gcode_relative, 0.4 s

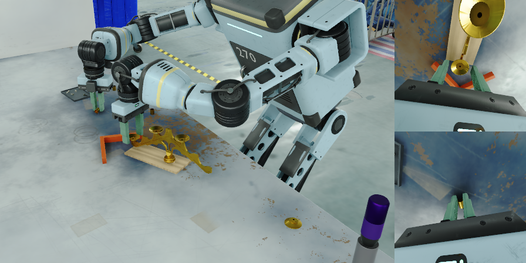R 539 -346 775, 0 0 -100, -74 68 0, 14. L 549 -35 811, 0 -1 -100, 91 41 0, 52. Base. Camera 1000 1012 1442, -48 -73 -48, -84 54 1

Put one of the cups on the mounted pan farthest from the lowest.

T1 G91 G1 X-9.4 Y20.4 Z30.4 A3.3 B-0.4 C3.3 S9.1
T2 G91 G1 X-16.7 Y-2.5 Z46.8 A-6.6 B-0.3 C-3.7 S52.3
